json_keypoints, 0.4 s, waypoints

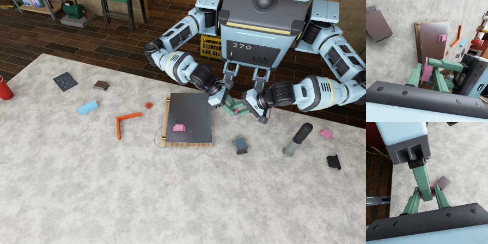R 501 -6 171, 0 70 -71, 100 0 -1, 37. L 502 1 166, 0 -71 -71, 0 -71 71, 29. Base. Camera 1098 9 857, -55 -23 -81, -34 94 -3
{"right": {"points": [501.6, -90.8, 256.3, 473.2, -6.3, 171.2, 529.7, -6.5, 170.9]}, "left": {"points": [501.3, 85.7, 250.3, 501.6, -16.6, 182.9, 501.7, 17.9, 148.3]}, "base": [0.0, 0.0, 0.000]}

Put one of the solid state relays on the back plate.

{"right": {"points": [501.6, -90.9, 256.5, 478.3, -6.4, 171.4, 524.9, -6.6, 171.1]}, "left": {"points": [501.5, 105.1, 268.7, 502.0, 2.4, 201.9, 501.2, 36.7, 167.1]}, "base": [0.0, -0.1, 0.000]}
